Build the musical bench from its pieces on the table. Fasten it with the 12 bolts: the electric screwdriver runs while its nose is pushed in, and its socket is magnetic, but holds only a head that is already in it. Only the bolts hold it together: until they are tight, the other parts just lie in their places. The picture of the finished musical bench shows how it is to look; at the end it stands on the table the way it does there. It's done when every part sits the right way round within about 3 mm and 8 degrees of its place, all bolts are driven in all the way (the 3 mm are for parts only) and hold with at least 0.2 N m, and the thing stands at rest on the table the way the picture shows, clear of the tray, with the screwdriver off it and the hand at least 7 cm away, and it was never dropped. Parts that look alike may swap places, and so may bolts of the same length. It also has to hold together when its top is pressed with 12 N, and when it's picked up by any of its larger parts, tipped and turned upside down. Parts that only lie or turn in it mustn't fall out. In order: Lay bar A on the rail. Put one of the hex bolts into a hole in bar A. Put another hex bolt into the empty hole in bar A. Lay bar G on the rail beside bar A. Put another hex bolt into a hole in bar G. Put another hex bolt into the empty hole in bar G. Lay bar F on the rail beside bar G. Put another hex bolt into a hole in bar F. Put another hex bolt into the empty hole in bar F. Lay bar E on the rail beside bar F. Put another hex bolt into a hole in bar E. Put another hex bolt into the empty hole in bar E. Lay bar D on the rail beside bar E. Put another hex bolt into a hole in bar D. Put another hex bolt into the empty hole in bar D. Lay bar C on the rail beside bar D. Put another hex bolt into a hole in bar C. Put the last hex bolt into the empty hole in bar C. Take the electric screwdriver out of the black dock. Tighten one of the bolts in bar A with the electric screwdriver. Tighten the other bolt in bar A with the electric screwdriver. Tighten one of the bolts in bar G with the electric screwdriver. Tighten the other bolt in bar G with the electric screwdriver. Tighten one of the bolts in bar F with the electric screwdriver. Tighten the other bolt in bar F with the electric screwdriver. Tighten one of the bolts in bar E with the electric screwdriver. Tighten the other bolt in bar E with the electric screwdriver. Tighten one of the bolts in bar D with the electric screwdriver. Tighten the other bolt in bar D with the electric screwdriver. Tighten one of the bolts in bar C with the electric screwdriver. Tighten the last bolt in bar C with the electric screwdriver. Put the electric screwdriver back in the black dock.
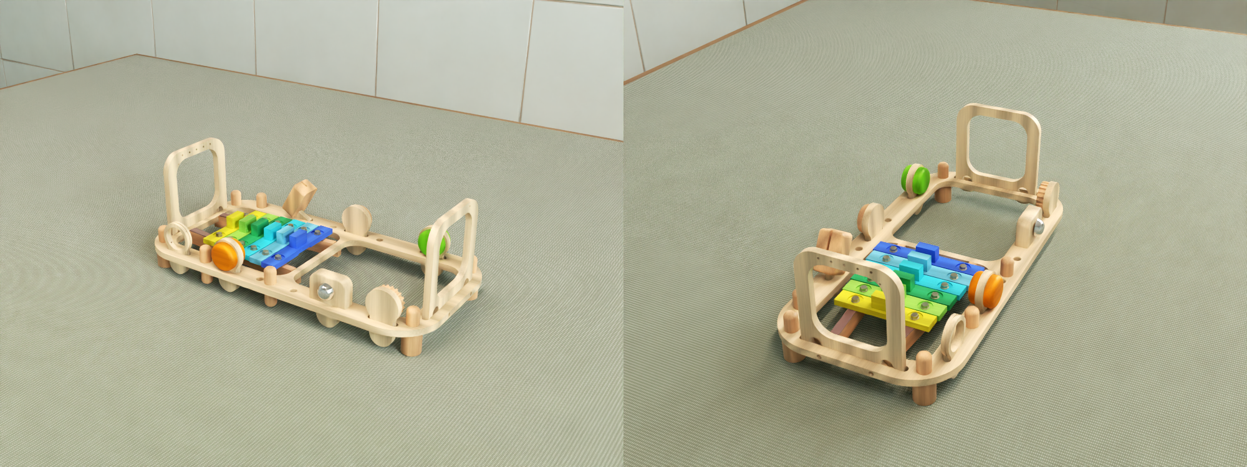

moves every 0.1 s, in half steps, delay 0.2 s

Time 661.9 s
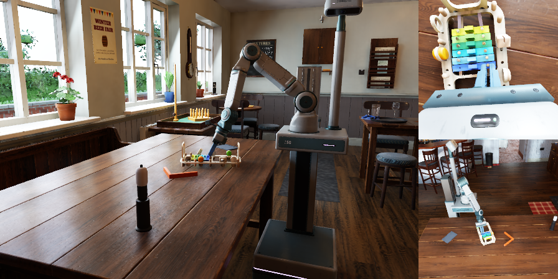C510 R501598660455589503506500600006e556465684

hold
hold
R500494500
R502478501
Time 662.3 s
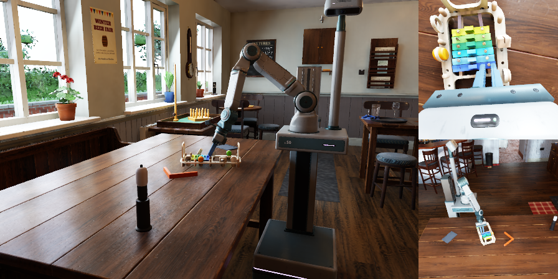C510 R501598660455589503506500600011e556465684

R509460510499498497500
R523444528499498491500
R531446538500498489500
R526464533499498491500
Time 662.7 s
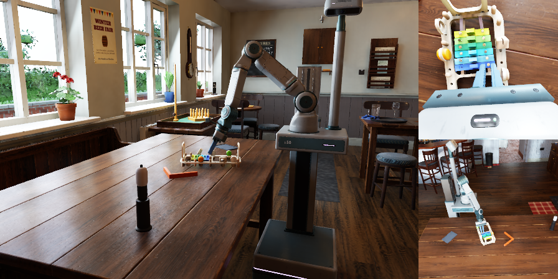C510 R502592661456590502505500600011e562457680

R520484531501498492500
R516494530501500492500
R517490528500500494500
R516488530500498494504
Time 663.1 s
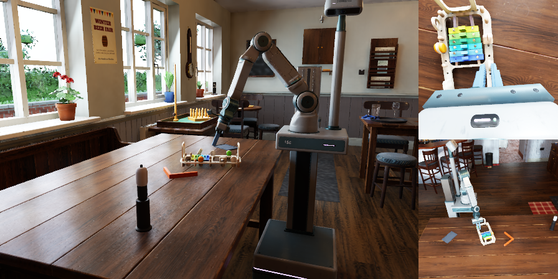C510 R507586668461592502504500600011e568451675

R525488551501498487500
R539488577499498480500
R547488595499496474500
R549492600500496472500
